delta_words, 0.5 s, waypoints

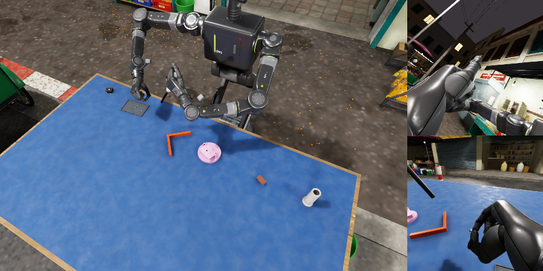R -313 927 909, 50 73 -47, -39 -29 -87, 0, tips 19 39 106, 19 51 108, 6 45 63, -10 43 56, -22 42 51. L -121 700 894, 9 -18 98, 81 58 4, 0, tips 65 -95 79, 22 -46 86, 5 -40 80, -11 -36 75, -29 -47 75. Base. Camera 1065, -1 81 59, 100 1 0

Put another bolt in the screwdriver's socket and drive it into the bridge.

R right 12 up 7 near 7 tipnear 6 cw 1 tipright 7t500505498i501494496m500500501r500500500l500500500 L left 3 up 5 away 31 tipnear 2 cw 8 tipleft 3t498499501i500501496m500500495r500500496l500500498 B500500500
